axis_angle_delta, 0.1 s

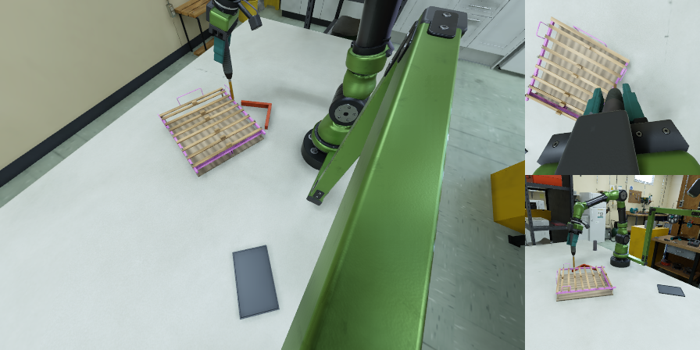R 420 -18 221, 30 7 -95, 24 -97 1, 35. Camera 12 444 528, 23 -41 -88, -87 -49 0

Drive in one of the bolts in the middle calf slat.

position: 0.0 0.0 0.2; rotation: -0.63 -0.76 -0.16 0.1; gripper: 0.0
